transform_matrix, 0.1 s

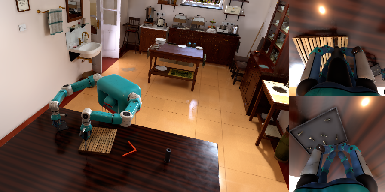R 578 -176 809, 0 1 -100, 99 15 0, 11, tips 0 -12 123, 12 0 123, 0 13 123, -13 0 123. L 546 237 918, 7 -3 -100, 99 -12 8, 22, tips 0 19 122, 19 0 122, 0 -17 122, -17 0 122. Base. Camera 1261 1415 2069, -66 -57 -49, -69 72 8
right matrix: -0.155 0.988 -0.003 0.578 0.988 0.155 0.013 -0.176 0.013 -0.001 -1.000 0.809; gripper: 0.011; thumb: 0.000 -0.012 0.123; index: 0.012 0.000 0.123; middle: 0.000 0.013 0.123; ring: -0.013 0.000 0.123
left matrix: 0.117 0.990 0.074 0.546 0.993 -0.115 -0.028 0.237 -0.019 0.076 -0.997 0.918; gripper: 0.022; thumb: 0.000 0.019 0.122; index: 0.019 0.000 0.122; middle: 0.000 -0.017 0.122; ring: -0.017 0.000 0.122
base: 0.000 0.000 0.000

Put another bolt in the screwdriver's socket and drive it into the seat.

right matrix: -0.155 0.988 -0.003 0.578 0.988 0.155 0.012 -0.176 0.013 -0.001 -1.000 0.809; ring: -0.012 0.000 0.123
left matrix: 0.116 0.990 0.079 0.547 0.993 -0.114 -0.022 0.238 -0.013 0.081 -0.997 0.915; gripper: 0.008; thumb: -0.001 -0.002 0.110; index: -0.012 -0.003 0.102; middle: -0.003 0.014 0.100; ring: 0.015 -0.003 0.099
